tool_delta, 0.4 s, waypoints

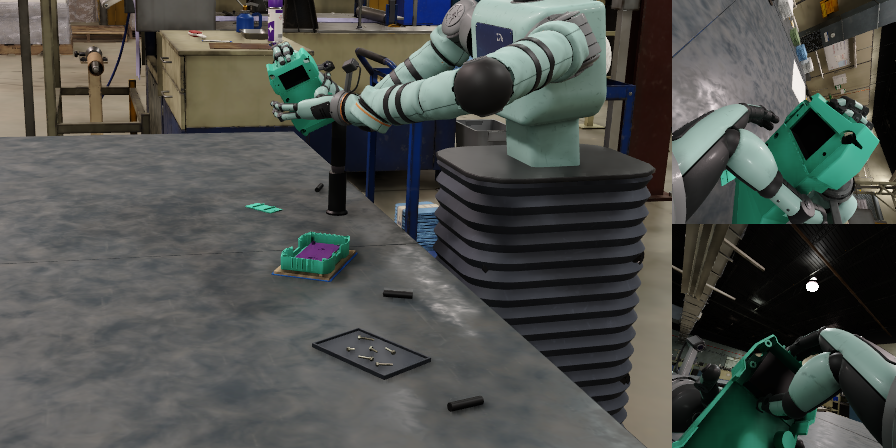R -76 235 1893, 23 34 -91, -42 -81 -41, 47, tips 13 10 104, 17 69 105, 3 71 105. L -62 271 1903, -31 -28 91, 85 -50 13, 81, tips 13 20 98, 18 -98 99, 3 -99 100. Base. Camera 566, 1 27 96, 100 -3 0

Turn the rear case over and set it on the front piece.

R501500500500500500485t505543484i501474494m499483496 L501502506500500500500t500500501i500500500m500502501 B500500500
